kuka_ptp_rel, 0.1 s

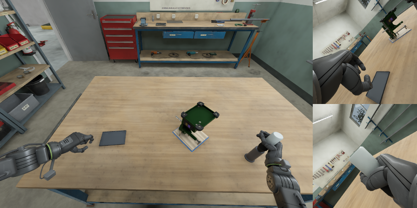R joints -24 25 25 98 21 8 99, 453 -488 173, 94 35 3, 34 -94 6, 0, tips 15 41 99, 18 49 105, 4 35 99, -10 41 102, -24 57 92. L joints 76 95 -114 121 12 8 53, 402 299 161, 32 -28 -90, -69 58 -43, 6, tips 15 -26 91, 15 -52 91, 6 -36 62, -9 -33 55, -18 -33 50. Torso joints 757. Base. Camera 134 0 671, 72 0 -69, 0 -100 0

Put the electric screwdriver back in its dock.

R: SET_thumb({thumb_x 0.0, thumb_y -2.1, thumb_z 0.9})
R: SET_middle({middle_x 0.0, middle_y 1.9, middle_z 0.8})
R: SET_ring({ring_x 0.0, ring_y 2.8, ring_z 0.1})
